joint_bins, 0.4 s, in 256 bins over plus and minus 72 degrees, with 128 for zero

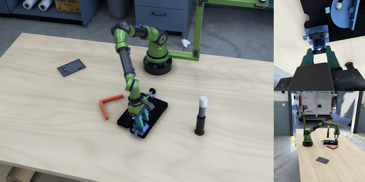R joints 35 53 58 82 -57 73 112, 509 41 90, 6 20 -98, -95 30 0, 36. Camera 1487 334 1287, -68 -22 -70, -26 97 -5

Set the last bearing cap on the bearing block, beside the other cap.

128 128 128 130 128 125 131 1
